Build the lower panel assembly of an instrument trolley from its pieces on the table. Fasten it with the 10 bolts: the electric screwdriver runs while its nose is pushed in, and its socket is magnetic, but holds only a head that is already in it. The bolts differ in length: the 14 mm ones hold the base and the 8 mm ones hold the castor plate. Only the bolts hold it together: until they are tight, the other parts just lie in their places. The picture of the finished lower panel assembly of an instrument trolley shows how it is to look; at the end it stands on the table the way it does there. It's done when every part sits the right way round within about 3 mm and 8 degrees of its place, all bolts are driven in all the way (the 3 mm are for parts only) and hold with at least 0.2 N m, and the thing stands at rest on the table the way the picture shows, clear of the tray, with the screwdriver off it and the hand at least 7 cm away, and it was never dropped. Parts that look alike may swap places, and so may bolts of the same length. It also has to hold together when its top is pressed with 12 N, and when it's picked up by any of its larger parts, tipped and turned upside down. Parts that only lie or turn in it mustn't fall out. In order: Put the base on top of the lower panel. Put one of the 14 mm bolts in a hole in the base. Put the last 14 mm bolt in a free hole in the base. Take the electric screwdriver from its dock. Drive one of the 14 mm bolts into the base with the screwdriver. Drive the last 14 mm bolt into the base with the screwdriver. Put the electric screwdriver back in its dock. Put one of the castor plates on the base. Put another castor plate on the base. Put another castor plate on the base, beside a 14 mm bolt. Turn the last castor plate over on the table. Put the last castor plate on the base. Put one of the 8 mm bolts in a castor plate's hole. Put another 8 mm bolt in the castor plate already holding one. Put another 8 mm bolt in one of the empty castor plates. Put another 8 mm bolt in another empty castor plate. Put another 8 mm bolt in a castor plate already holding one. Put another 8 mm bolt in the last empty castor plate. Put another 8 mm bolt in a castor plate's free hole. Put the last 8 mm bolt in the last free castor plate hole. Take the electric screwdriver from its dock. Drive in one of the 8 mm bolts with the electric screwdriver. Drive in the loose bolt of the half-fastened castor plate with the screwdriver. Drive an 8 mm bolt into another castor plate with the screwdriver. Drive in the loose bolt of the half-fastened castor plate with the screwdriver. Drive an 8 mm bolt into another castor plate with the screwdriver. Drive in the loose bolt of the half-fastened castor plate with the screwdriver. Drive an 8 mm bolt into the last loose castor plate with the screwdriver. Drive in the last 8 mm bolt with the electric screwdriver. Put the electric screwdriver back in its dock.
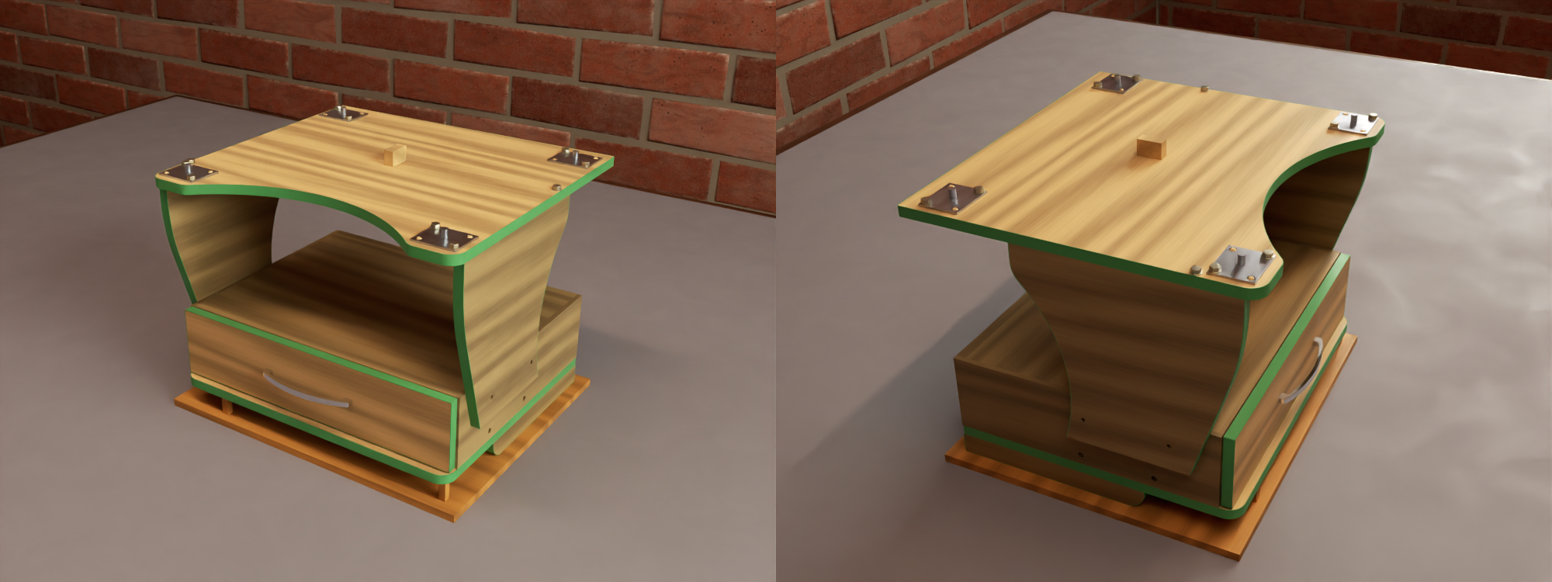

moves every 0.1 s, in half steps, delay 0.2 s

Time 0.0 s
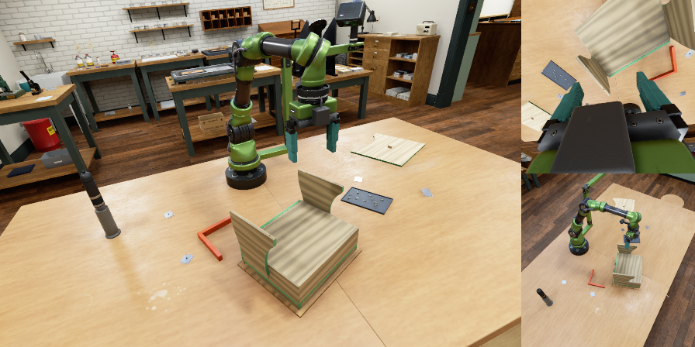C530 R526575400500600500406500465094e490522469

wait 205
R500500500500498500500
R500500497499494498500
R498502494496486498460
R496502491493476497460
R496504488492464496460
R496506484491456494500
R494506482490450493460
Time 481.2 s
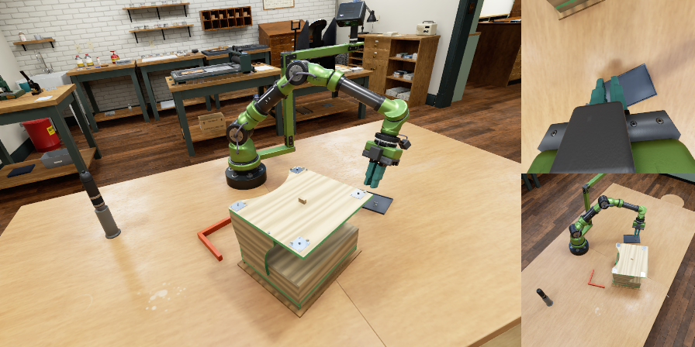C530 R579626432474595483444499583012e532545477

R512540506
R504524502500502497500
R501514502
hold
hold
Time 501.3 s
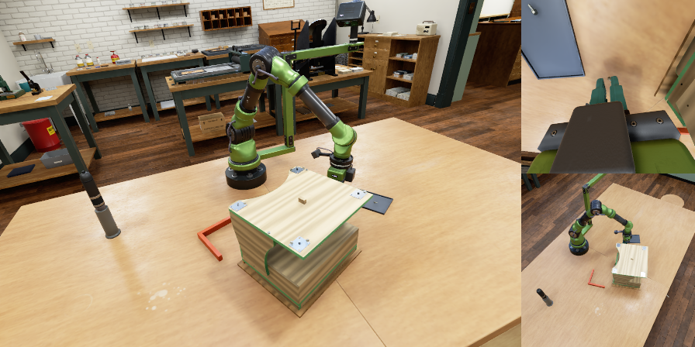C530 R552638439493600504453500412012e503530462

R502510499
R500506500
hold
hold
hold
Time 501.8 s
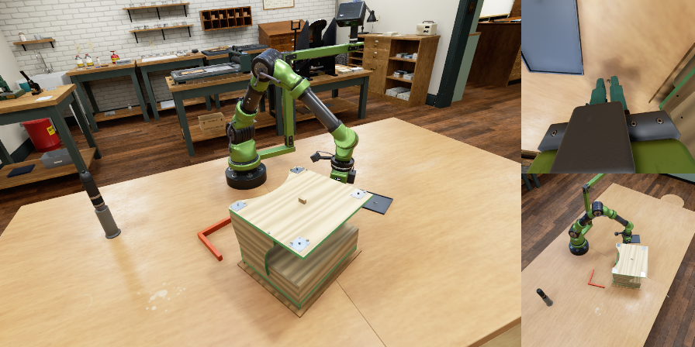C530 R552640439492600504460500408012e504531461

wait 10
R500502500
R501506502
R500512500
R500516500500502500500
R500518500
R500518500
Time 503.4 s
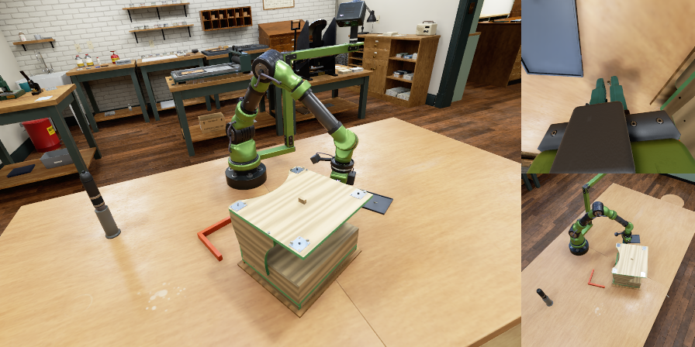C530 R552642439492600504460500408012e505532460

R500516500
R498512501
R500508500
R500506500
hold
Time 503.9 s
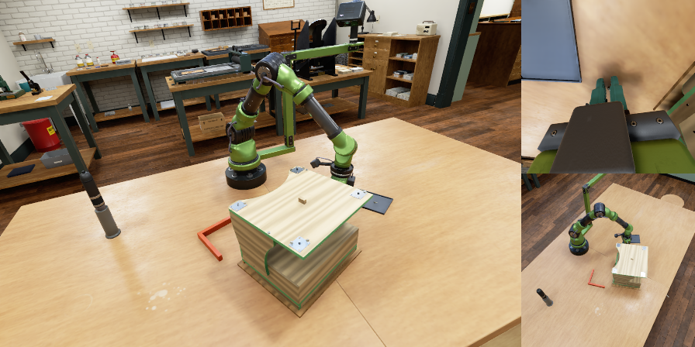C530 R552646439492600504460500409012e506534458

hold
R500500500500502500488
hold
hold
hold
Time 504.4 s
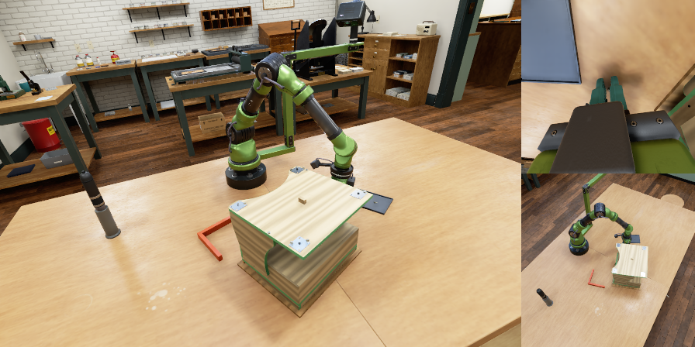C530 R552647439492600504459500409007e507534458

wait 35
R500496500
R502488499499502498500
R503478498498506497500
R504466495495516494500
R507454493493528490500
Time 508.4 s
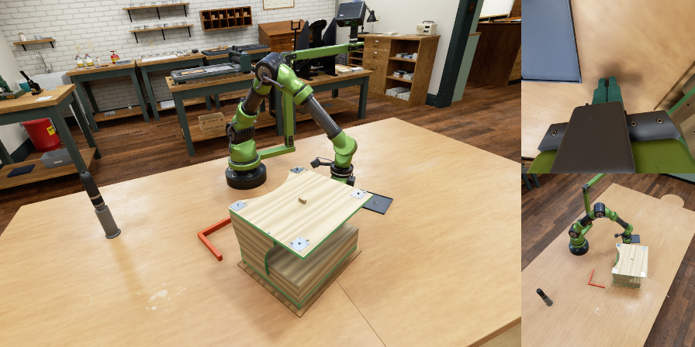C530 R552645439493600503458500409006e505533460

R512446486490536485500
R516440481487544482500
R514438478484548482500
R511438475483548483500
R509438471481548484500
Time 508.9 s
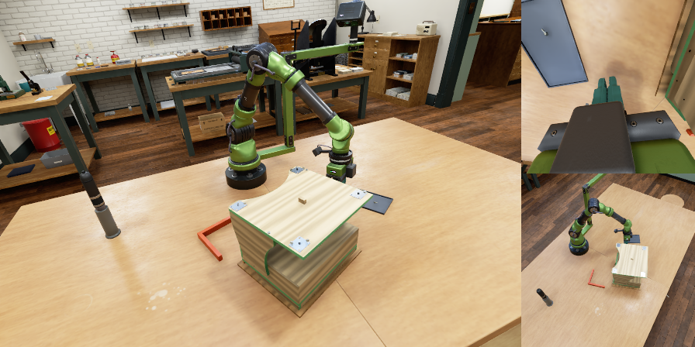C530 R555631435505600494431499427006e498524469

R508436470478548486500
R507436468476548487500
R506438464476550490500
R502440459475550493500
R500442458475550496500
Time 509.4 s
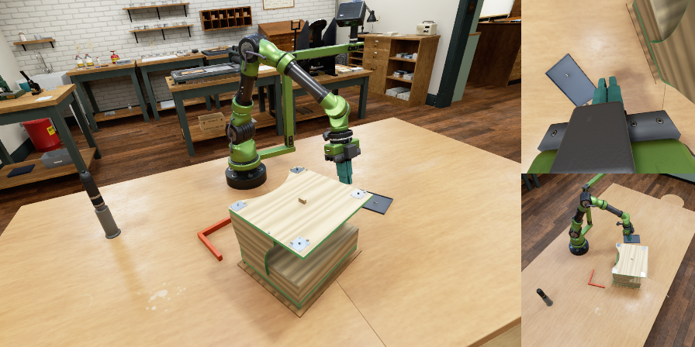C530 R557614427510595471406500465006e494520480

R499444457475548496500
R498446452474548499500
R494450450475550503500
R488454449475550506500
R486460446475548506500
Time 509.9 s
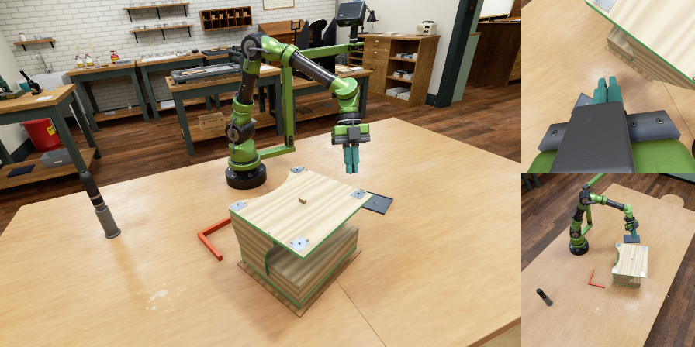C530 R557598415494585448401499511006e500521482

R484464443474548509500
R481472440477548512500
R478478439478548514500
R474486440479548515500
R474494443482546516500
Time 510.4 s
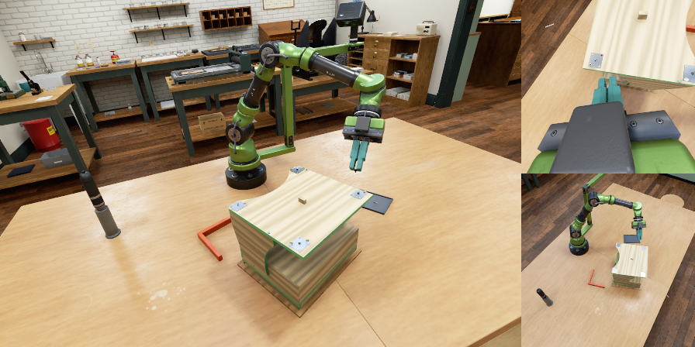C530 R553589400461570441416499554006e515530476

R475502451484540516500
R479506461488532514500
R487510475491522509500
R492514486496512505500
R497512495
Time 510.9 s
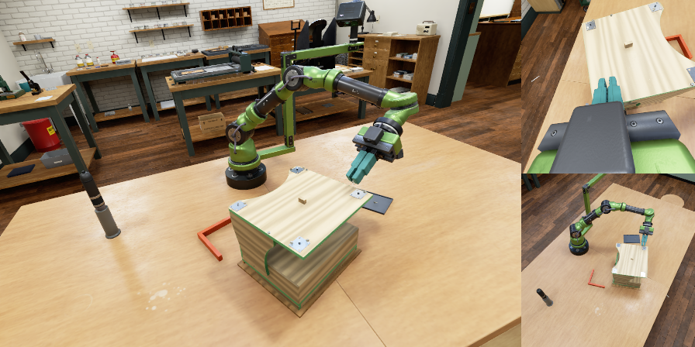C530 R546588386431555452443500582006e529548466

R499506498
hold
hold
hold
hold
hold
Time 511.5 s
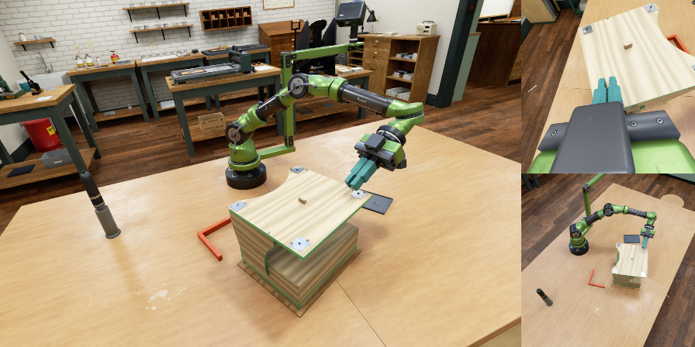C530 R546590386430554453444500583006e530549465

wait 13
R499504498
R499508498
R499510498
R500510500
R500508500
R500506500
R500504500
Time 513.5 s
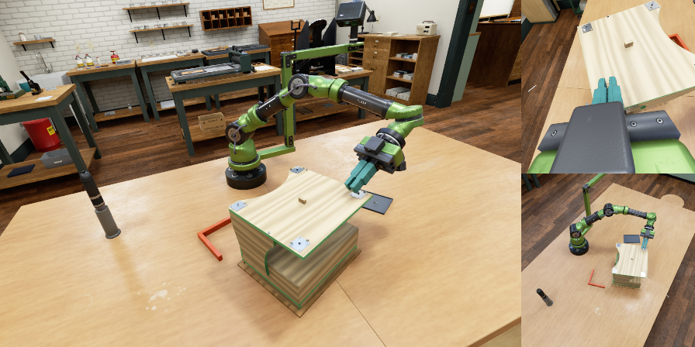C530 R546592385430554453445500583006e530550465

hold
R500502500
hold
hold
R500502500
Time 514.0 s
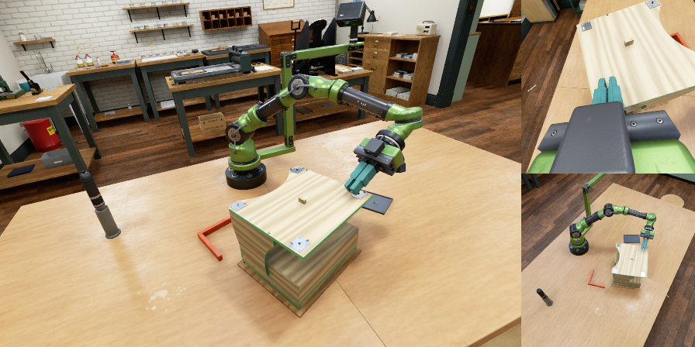C530 R546593385430554453444500583006e530550465

hold
R503502500
hold
R500500500
R498500501
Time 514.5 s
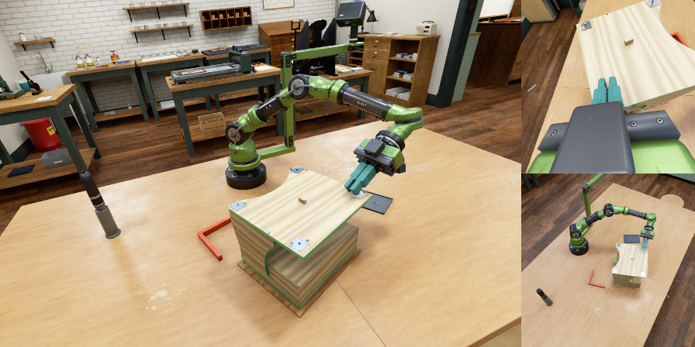C530 R546593385430554453445500583006e530550465

hold
hold
R499500498
hold
R500500497
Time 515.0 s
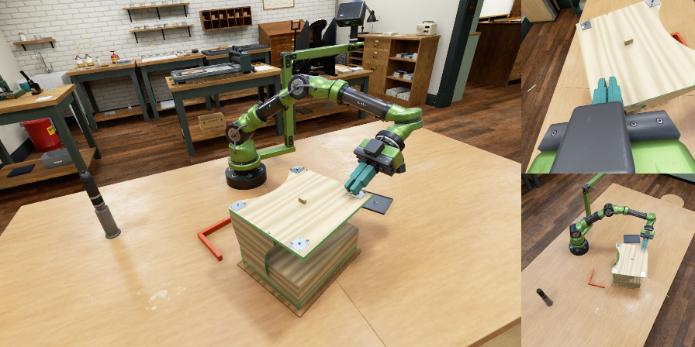C530 R546593386430554453444500583006e530550465

hold
R500502500
hold
R500502500
hold
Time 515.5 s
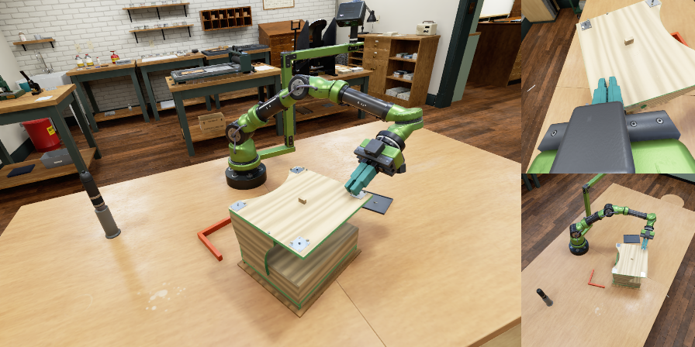C530 R546594385430554453445500583006e530550465

hold
hold
hold
hold
hold
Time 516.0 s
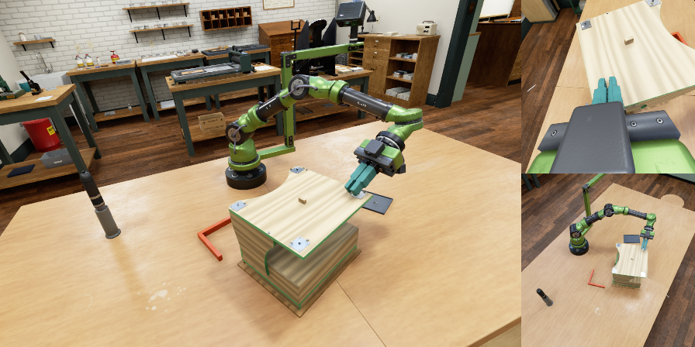C530 R546594385430554453444500583006e530550465

R500500500500500500514
R500500500500500500506
hold
hold
hold
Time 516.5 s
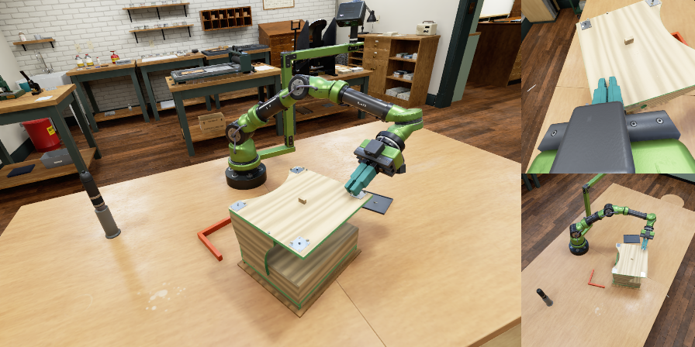C530 R546594385430554453445500583014e530550465

hold
hold
hold
hold
hold
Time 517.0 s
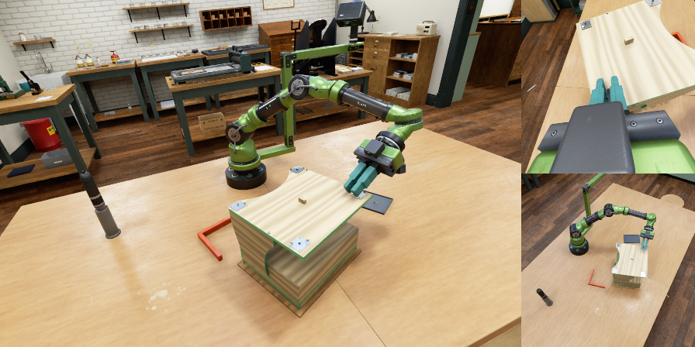C530 R546594385430554453445500583012e530550465

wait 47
R500496500
R500490500500500497500
R505486504502498496500
R510484510507494493500
R519486523513488483500
R526490533519482474500
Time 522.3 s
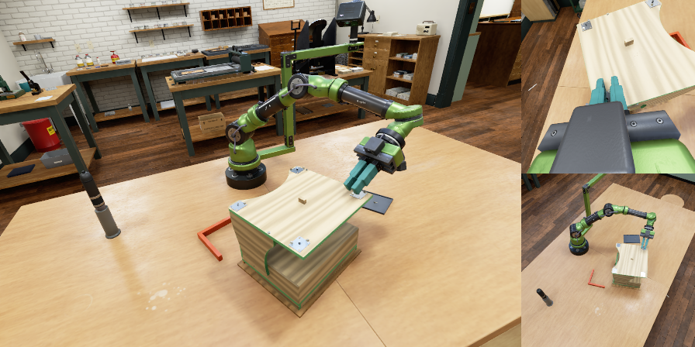C530 R547592386431556453444500583012e529548465

R534500544527476469500
R539510551533472467500
R540516552534468468500
R538520549532464472500e447462501
R534524544529460479500
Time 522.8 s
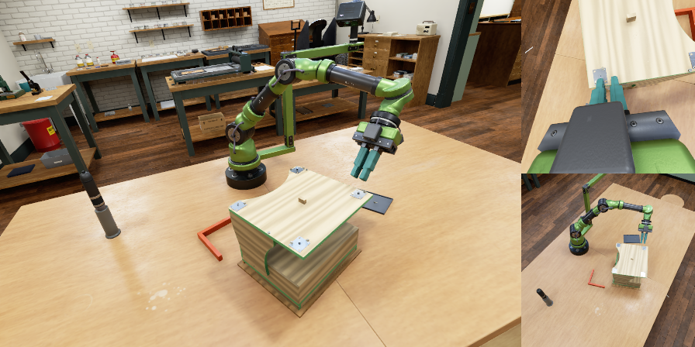C530 R555591397459581458427499569012e517534469

R531526539526456484500
R528526536519450489500
R526526533511446495500
R524528530506446498500
R521528526502444499500
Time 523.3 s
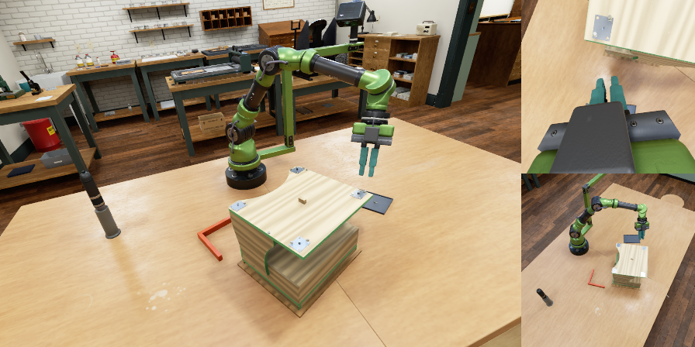C530 R564598408488594467405500533012e507528470

R520528528500444500500
R519528526500444500500
R520528525500444500500
R520528525500444500500
R521528526500442500500
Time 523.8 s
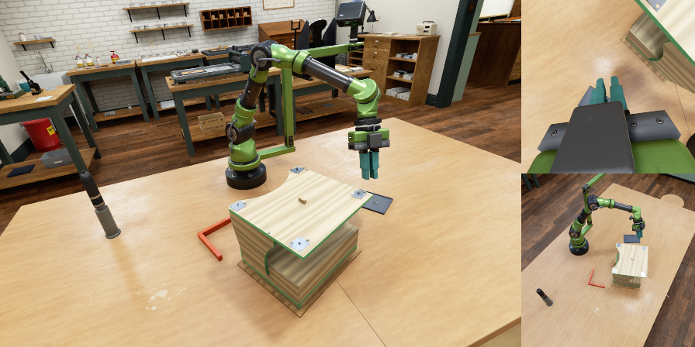C530 R570607416508594467403500475012e502525471

R521530526502442499500
R521534526502444499500
R520536528499444498500
R522536531497446495500
R523536532493448490500
